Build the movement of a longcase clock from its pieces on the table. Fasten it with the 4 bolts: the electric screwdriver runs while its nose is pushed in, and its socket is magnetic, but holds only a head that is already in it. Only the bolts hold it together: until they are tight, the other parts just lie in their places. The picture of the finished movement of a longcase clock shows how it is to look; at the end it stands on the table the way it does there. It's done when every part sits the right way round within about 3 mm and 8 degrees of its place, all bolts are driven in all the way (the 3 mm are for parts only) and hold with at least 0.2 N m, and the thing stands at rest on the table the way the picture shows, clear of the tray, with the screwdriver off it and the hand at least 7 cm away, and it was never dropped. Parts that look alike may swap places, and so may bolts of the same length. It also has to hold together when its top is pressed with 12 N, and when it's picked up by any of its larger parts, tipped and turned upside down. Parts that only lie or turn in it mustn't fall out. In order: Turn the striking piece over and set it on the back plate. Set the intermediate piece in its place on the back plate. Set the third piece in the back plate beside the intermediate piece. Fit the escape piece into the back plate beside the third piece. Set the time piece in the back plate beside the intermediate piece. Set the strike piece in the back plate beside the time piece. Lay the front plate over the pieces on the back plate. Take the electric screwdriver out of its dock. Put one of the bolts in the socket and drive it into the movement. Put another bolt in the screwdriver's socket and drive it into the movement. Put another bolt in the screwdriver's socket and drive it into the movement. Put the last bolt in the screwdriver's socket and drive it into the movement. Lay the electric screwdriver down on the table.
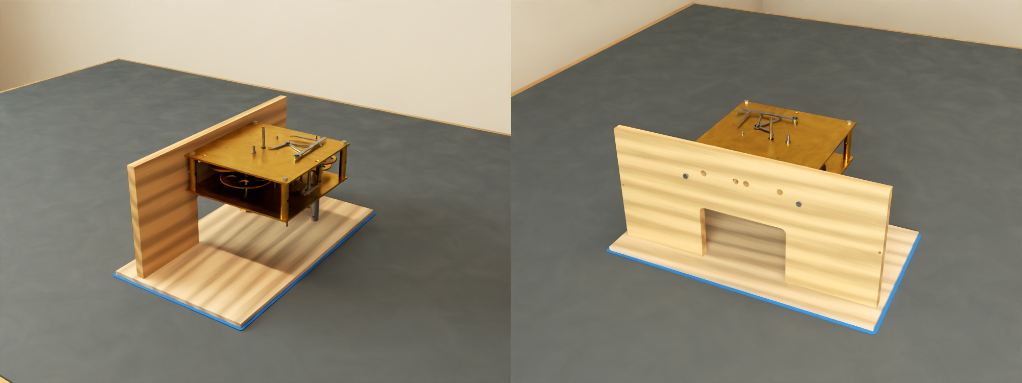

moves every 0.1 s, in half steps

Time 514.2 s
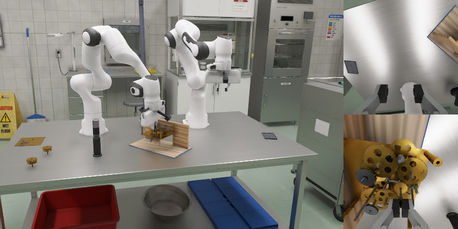C516 R478638662505600508454510412003e399514707 L572586674501600500400501497038e515512778

hold
hold
hold
hold
hold
R500502500
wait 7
R501500501
hold
R501502501
hold
hold
R499502501
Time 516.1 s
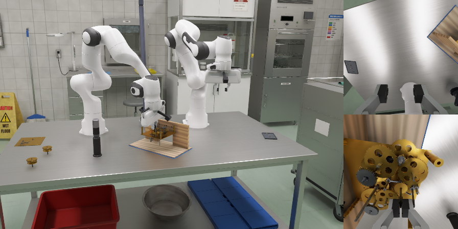C516 R478638662505600508454509412003e399514707 L572586674501600500400501497038e515512778

hold
R497500500
R499500499
hold
hold
hold
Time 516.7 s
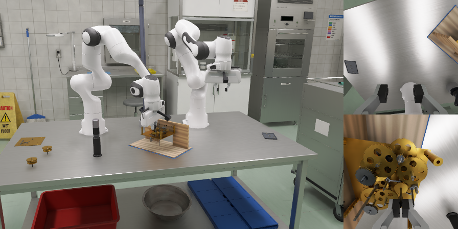C516 R478638662505600508454509412003e399514707 L572586674501600500400501497038e515512778

hold
hold
R500502500
hold
hold
R500504500
hold
hold
hold
R499502501
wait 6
R500502500
hold
hold
